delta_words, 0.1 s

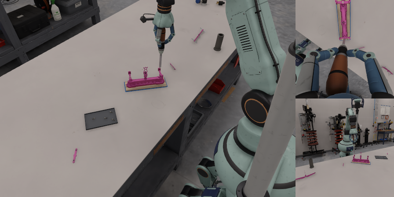R 63 579 917, -3 100 -2, 39 3 92, 22, tips 0 -27 145, 12 6 142, -14 7 142. Base. Camera 836, 0 73 69, 100 1 0

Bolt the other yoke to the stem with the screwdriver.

R right 4 down 10 away 5 ccw 2 close 15t499529484i487491491m525474475 B500500500
